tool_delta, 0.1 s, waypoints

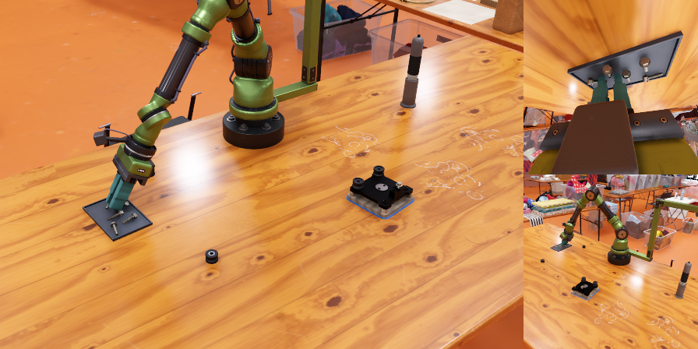R -319 789 1108, -44 87 -24, 47 0 -88, 14. Camera 815, 1 54 84, 100 -1 0

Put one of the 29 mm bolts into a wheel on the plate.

R498500496501500501500
